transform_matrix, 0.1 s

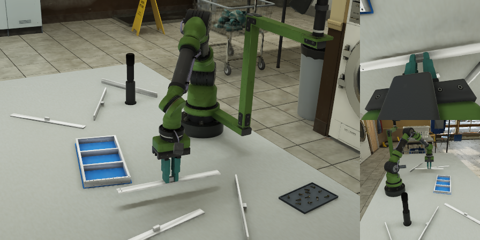R 325 352 821, 0 0 -100, -99 11 0, 17. Camera 950 1445 1538, -47 -79 -40, -87 50 3
matrix: -0.114 -0.993 0.001 0.325 -0.993 0.114 0.001 0.352 -0.001 -0.001 -1.000 0.821; gripper: 0.017

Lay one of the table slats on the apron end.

matrix: 0.034 -0.999 0.001 0.340 -0.999 -0.034 0.001 0.320 -0.001 -0.001 -1.000 0.840; gripper: 0.000
